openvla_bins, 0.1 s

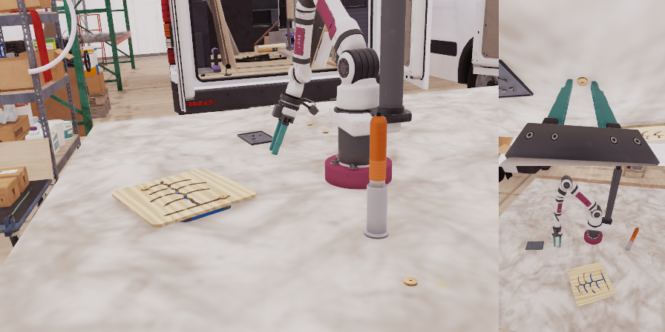R 78 -54 1539, -31 92 25, 12 30 -95, 36. Camera 443, -6 -95 -31

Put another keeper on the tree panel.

128 128 128 128 128 128 99
